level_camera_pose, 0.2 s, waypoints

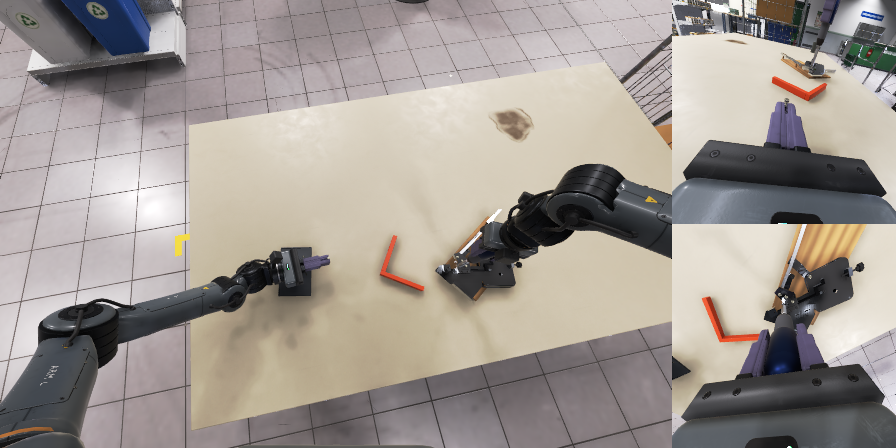R 359 650 178, 1 100 1, 97 -1 -26, 35. L -31 785 191, 96 11 25, 26 0 -97, 2. Base. Head 0 69. Camera 842, 0 93 36, 100 0 0
R590662295501600501597499474035 L492696298596511525526500403002 B500500500 E500500

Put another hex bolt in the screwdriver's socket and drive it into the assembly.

R590662295501600501597499474000 L492696298596511525526500403004
